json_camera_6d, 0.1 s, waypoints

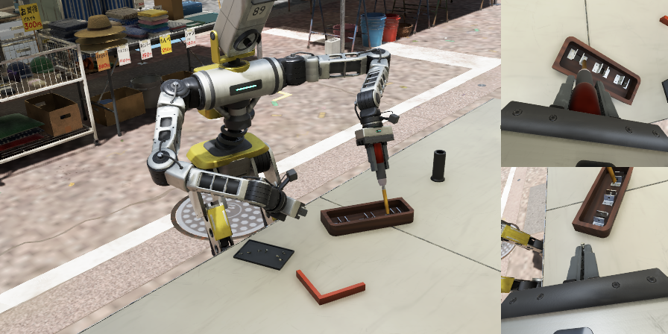R 148 129 1631, 61 29 74, 69 27 -67, 2. L 400 -2 1742, 16 98 -7, -90 12 -43, 35. Base. Camera 930, -6 -90 -43
{"right": {"position": [0.148, 0.129, 1.631], "rotation": [0.389, -0.920, 0.034, 0.689, 0.266, -0.674], "gripper": 0.002}, "left": {"position": [0.400, -0.002, 1.742], "rotation": [0.412, -0.132, -0.902, -0.897, 0.117, -0.427], "gripper": 0.035}, "base": [0.000, 0.000, 0.000]}

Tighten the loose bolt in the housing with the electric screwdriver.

{"right": {"position": [0.148, 0.129, 1.630], "rotation": [0.392, -0.919, 0.039, 0.689, 0.266, -0.674], "gripper": 0.004}, "left": {"position": [0.399, -0.002, 1.742], "rotation": [0.412, -0.131, -0.902, -0.897, 0.117, -0.427], "gripper": 0.025}, "base": [0.000, 0.000, 0.000]}
